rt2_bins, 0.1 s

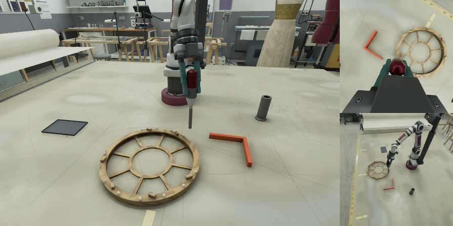R 360 103 206, 31 16 -94, 44 -90 -1, 32. Camera 882 136 418, -85 -17 -49, -19 98 -1

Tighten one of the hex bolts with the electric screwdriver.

0 129 125 126 128 128 131 253
